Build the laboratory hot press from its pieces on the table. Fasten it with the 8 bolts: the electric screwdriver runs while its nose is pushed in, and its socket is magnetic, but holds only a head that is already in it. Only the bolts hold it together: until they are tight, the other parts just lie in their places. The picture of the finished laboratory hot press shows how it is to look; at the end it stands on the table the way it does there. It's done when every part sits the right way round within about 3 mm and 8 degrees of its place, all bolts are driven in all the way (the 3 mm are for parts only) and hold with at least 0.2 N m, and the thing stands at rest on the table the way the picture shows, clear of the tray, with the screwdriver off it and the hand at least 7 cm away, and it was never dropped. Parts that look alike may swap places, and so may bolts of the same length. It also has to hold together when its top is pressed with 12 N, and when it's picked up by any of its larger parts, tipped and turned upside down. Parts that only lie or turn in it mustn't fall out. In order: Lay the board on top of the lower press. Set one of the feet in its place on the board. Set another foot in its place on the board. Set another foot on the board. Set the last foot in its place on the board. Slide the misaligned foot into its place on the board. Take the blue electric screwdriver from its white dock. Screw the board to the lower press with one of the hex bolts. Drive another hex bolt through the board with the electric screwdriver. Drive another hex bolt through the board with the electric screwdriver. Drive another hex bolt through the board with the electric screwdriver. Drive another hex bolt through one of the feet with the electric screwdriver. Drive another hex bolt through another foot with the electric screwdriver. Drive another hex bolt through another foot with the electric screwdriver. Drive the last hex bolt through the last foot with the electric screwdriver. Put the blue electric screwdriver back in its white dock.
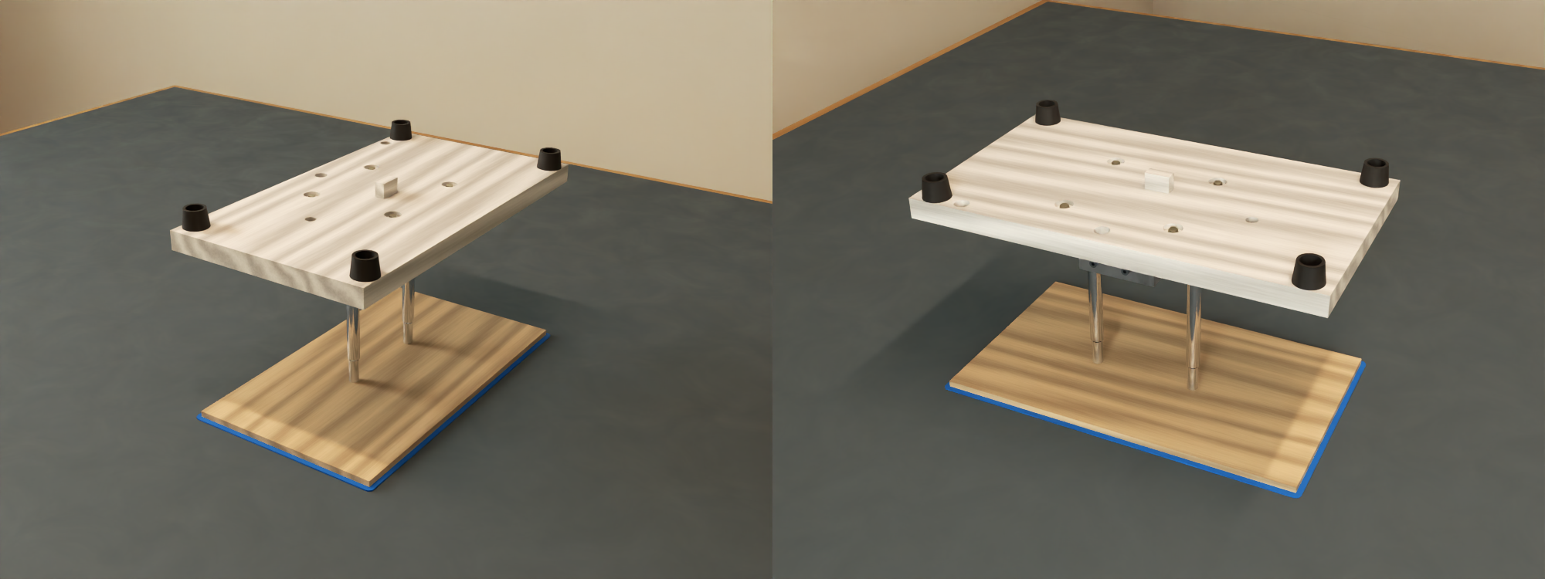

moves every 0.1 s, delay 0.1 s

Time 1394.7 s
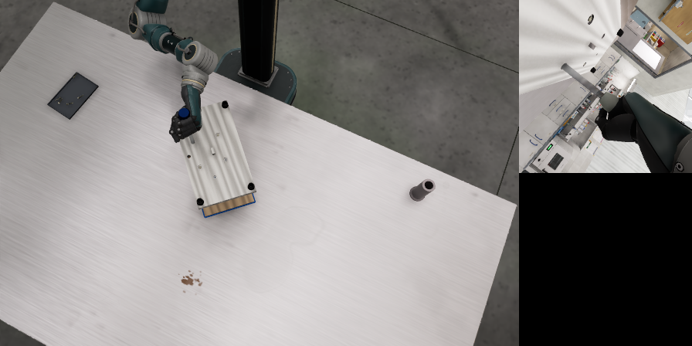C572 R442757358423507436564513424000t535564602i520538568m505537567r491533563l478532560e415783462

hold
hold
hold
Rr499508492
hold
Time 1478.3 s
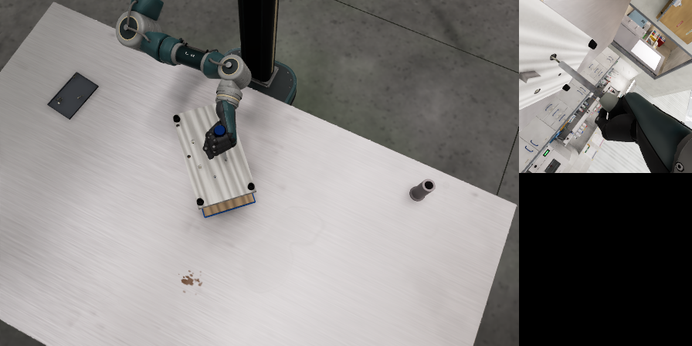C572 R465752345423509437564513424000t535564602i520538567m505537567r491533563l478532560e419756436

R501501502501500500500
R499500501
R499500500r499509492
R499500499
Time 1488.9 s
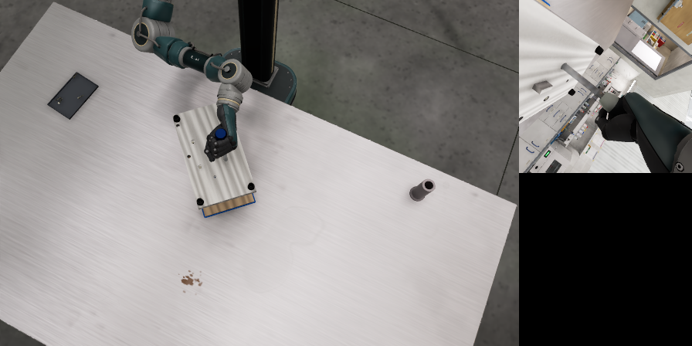C572 R465757345423510437564513424000t535564602i520538567m506537567r491533562l478532559e425768442

hold
hold
Rm499508493
hold
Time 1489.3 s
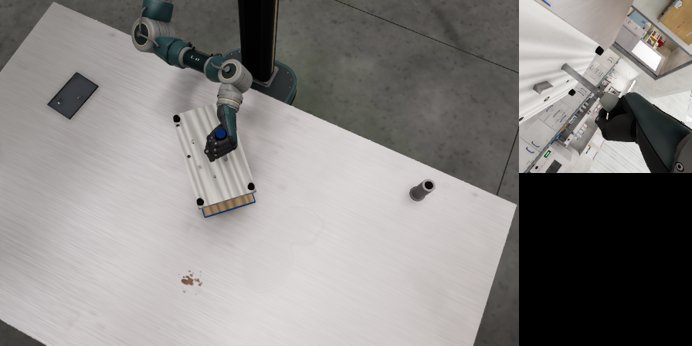C572 R465757345423510437564513424000t535564602i520538567m506537567r491533562l478532560e425768442

R501506501
Ri500506490m500507493
hold
hold
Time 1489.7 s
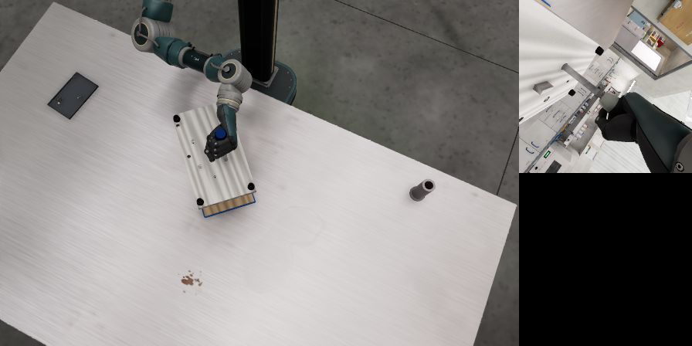C572 R465757345423510437564513424000t535564602i520538567m505537567r491533563l478532560e425768442

hold
hold
Rr498508493
R501505501
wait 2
Rr499508492e559553538
hold
Rr500508492
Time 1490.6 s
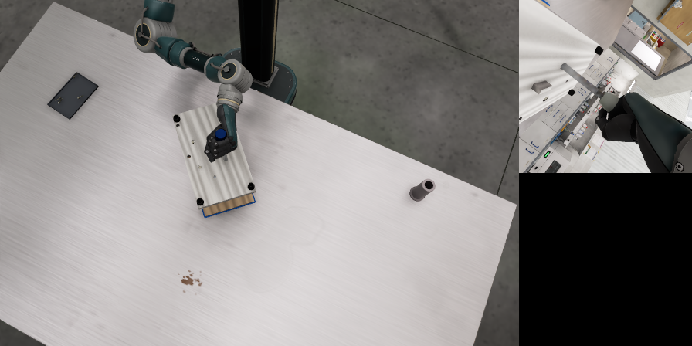C572 R465757345424510436565513425000t535564602i520538567m505537567r490533563l478532560e438780449

Rl499510488
Ri501506490
hold
hold
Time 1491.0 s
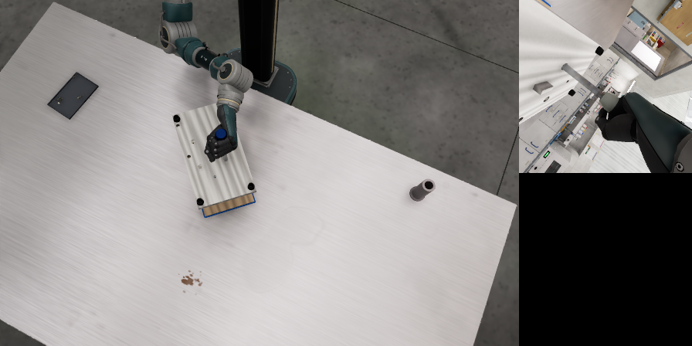C572 R465757345423510437564513424000t535564602i520538567m505537567r491533562l478532559e440781451

hold
hold
hold
hold
Rr499509493l500510489
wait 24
Rr499508492
hold
hold
hold
hold
hold
hold
hold
hold
Rl500510489
hold
hold
hold
hold
R501502501r500509493
R501499501501500501500e493496496
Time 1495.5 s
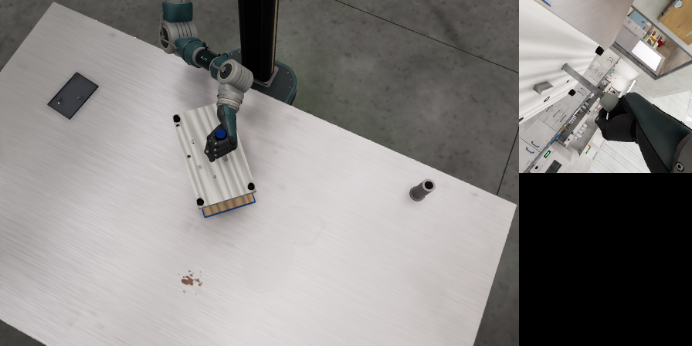C572 R465757345423510437564513424000t535564602i520538567m505537567r491533562l478532559e440781450

R501496501501500500500e490493494
R501494501e490492493
R501492502e491492494
R501488503e492491492
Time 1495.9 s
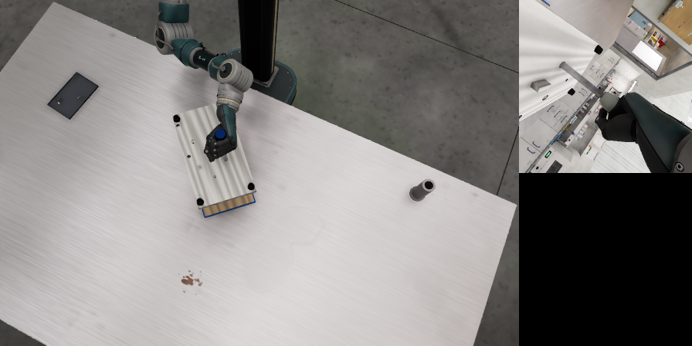C572 R465755345423510437564513424000t535564602i520538567m506537567r491533563l478532559e437778448

R501487503e492490492
R500486501r499508492e492489491
R500485501e490486489
R501486501i500507491e489484488
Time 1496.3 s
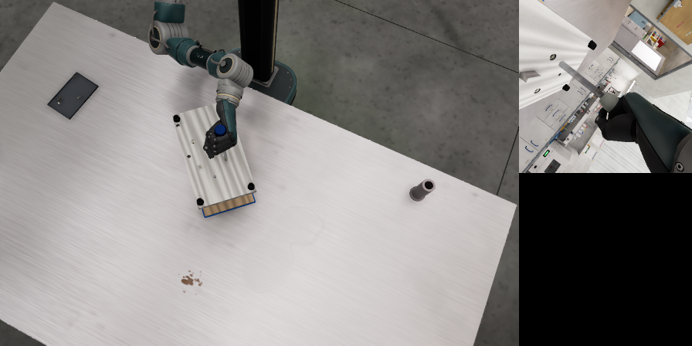C572 R465750345423510437564513424000t535564602i520538567m506537567r491533562l478532559e433774444

R501491501
R501496501r498508493
hold
hold
hold
